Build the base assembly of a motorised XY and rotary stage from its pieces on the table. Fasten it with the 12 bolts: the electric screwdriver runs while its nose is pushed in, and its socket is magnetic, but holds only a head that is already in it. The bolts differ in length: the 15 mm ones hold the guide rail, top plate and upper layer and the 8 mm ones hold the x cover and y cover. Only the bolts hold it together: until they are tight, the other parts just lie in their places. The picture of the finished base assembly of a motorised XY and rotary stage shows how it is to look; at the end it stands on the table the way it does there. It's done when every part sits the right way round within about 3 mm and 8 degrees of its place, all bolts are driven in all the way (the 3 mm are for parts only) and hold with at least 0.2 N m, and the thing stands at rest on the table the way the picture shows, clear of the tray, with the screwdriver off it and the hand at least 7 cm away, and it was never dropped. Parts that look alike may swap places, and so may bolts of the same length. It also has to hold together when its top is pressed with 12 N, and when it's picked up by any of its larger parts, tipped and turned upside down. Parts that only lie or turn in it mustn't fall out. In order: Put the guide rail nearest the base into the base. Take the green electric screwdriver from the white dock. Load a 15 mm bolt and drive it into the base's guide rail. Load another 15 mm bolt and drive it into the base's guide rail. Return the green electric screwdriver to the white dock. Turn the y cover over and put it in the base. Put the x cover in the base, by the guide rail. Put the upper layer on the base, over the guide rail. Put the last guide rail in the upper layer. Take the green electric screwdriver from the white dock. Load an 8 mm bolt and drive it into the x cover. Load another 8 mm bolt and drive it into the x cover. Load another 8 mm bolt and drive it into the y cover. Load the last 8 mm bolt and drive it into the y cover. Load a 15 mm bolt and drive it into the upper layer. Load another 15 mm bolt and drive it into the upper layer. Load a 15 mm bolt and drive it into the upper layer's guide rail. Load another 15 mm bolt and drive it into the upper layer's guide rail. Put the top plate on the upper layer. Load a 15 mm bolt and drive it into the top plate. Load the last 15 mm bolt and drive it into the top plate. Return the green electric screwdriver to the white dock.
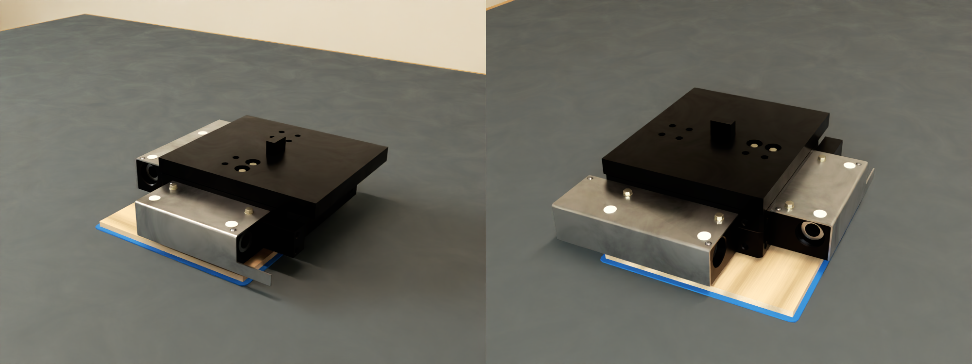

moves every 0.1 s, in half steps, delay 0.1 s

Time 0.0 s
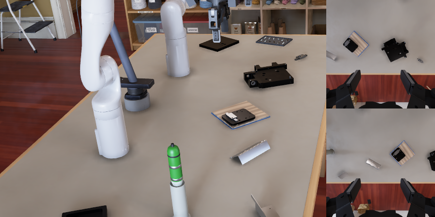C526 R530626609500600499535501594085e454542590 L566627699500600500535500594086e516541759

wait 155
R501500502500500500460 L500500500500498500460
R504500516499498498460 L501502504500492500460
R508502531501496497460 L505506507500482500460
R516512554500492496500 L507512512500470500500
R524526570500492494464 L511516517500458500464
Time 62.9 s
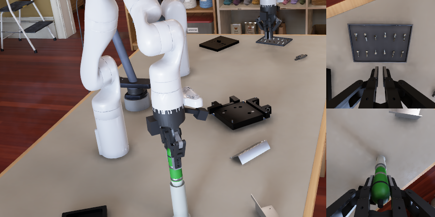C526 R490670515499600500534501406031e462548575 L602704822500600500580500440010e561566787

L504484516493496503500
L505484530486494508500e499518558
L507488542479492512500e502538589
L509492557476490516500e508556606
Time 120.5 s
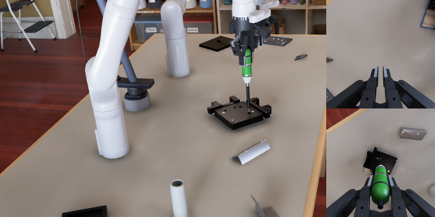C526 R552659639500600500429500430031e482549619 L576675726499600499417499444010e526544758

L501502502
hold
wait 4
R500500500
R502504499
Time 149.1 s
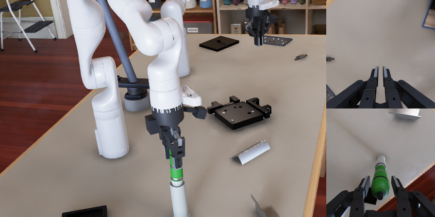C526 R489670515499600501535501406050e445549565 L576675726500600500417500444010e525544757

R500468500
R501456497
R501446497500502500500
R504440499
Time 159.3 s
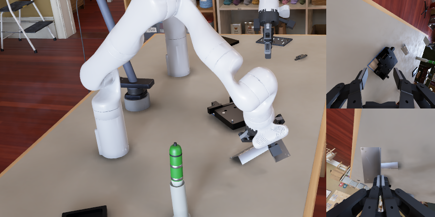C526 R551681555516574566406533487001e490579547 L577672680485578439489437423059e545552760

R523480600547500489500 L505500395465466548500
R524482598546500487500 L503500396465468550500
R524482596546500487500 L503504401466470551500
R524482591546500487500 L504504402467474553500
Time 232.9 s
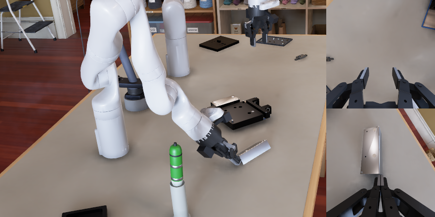C526 R533711571559580513559468426000e466574536 L576675725499600499417499445054e532546768

R489466489508512505500 L493486430487528501473
R490460491514522510540 L491494414483536500500
R495458491520532514540 L489504397480540499500
R502460495523540517540 L487516394480540499500
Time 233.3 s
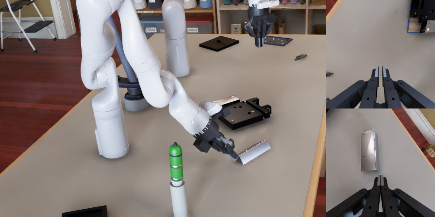C526 R530703569556582512552476418008e455565542 L574673710498599489407495464007e536548767

R505462496527546520539 L490522388479540495500
R506462498527546520500 L492522388480540493500
R506460500524548519500 L490522388480540493500
R509460501524548519500 L488522389477540491500
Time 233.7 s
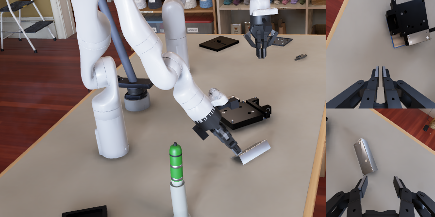C526 R531696568550586511527496404058e453559550 L572677690496598478401494490007e545552763

R508460499522548519500 L488524391477540490500
R505462496520550520500 L487524387479540489500
R504462499520550518500 L486522385478538487500
R506460498518552519500 L484522386477536485500
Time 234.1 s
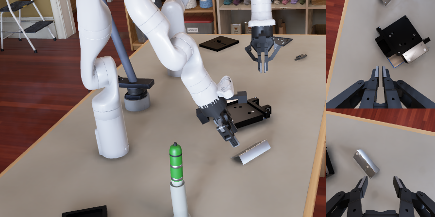C526 R532688568541591509491514401058e454550565 L570681666494594465402501519007e557560756

R506460498515552518500e524474585 L487522387477536485500
R507460497515550518500e528478584 L488522391479536484500
R506462498513548517500 L492520396478534483500
R506462500510546515500e522490562 L492518400478532483500
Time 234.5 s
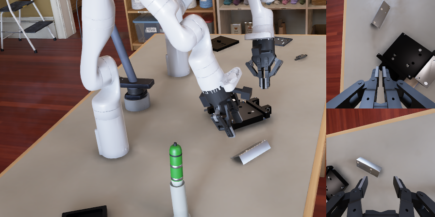C526 R533679568532594507454522414058e458545581 L567686643493588453411515543007e567571745

R504466499510546515500e523494555 L494520406480530482500
R505468496510548515500 L495520408480528482500
R507474497508546516500e528500539 L492524411480528480500
R512482498506546515500e538504537 L493530419480526480500
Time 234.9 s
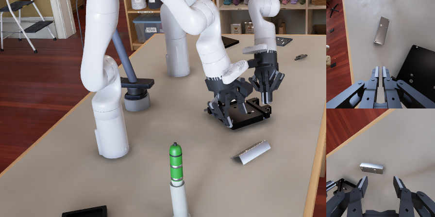C526 R534672568524597505426522437058e462543592 L565690623491582443426533558007e573581734

R516494496506548515500e549510533 L492538428482524481500
R518510495506550517500e563516530 L495544438485518484500
R519522495504552516500e575524534 L496544450489514489500
R519532495502554516500e580528536 L496532467493508492500
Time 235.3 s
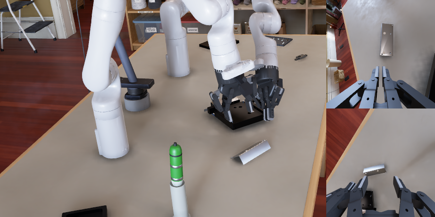C526 R538670567514599503405514472058e475546601 L563699606490575434443550565007e577595722

R518536495501554515500 L501518485
R516538496501552515500 L500506494
R512532498501546513500 L502504499
R511524500499534509500
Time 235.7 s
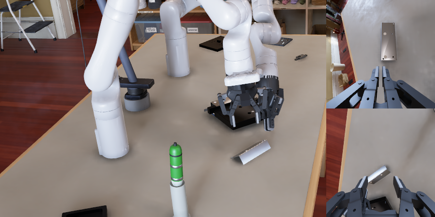C526 R541678566504600501401504510058e489553605 L563702603491574433446553565007e577597720

R506516500498524505500
R503510501499512503500
hold
R500500500500500500500
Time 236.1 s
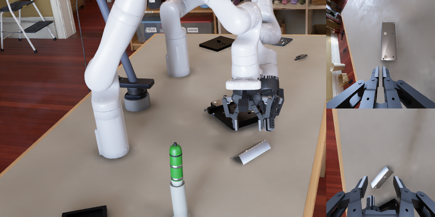C526 R542680566501600500403501525058e492555607 L563702603491574433446553565007e577597720

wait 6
L502502499
L503508497
L503518490
L503528486
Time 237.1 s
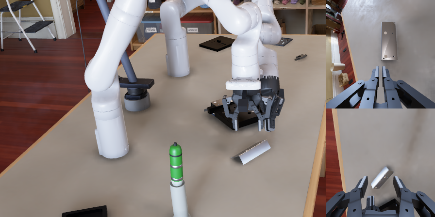C526 R542680566501600500403501525058e492555607 L564703602491574433446553565007e577599719

L504530481
L504524483
L501516485
L499510487
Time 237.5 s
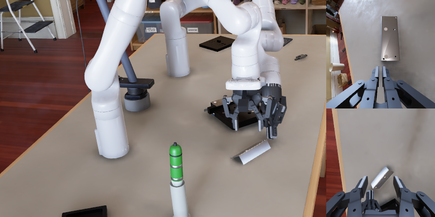C526 R542680566501600500403501525058e492555607 L564708599491574433446553565007e578604715

L500508494
L499502498
hold
hold
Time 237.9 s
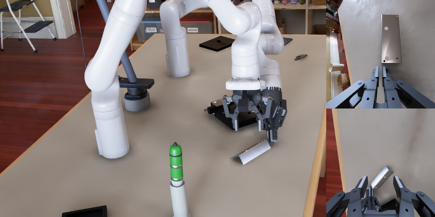C526 R542680566501600500403501525058e492555607 L564710597491574433446553565007e578604714

hold
hold
L500500500
L500502500
L500504500
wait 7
L497500497
L493498494
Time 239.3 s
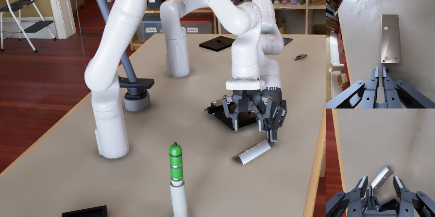C526 R542680566501600500403501525058e492555607 L564710597491574433446553565007e577604714

L490498491
L490498491
L496498495
hold
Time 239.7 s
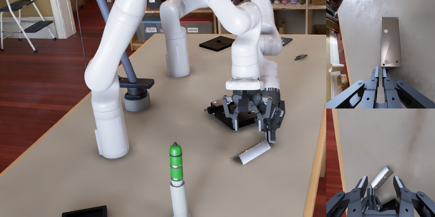C526 R542680566501600500403501525058e492555607 L562710596491574433446553565007e576604712

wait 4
L500500500500500500493
hold
hold
hold
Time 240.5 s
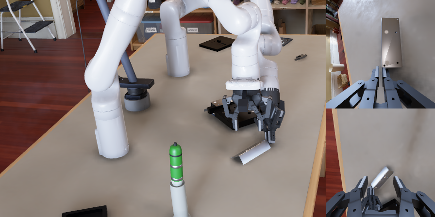C526 R542680566501600500403501525058e492555607 L562710596491574433446553565003e576604712

hold
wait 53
L502500499501500502500
L501498497504500505500
L503498497510500509500
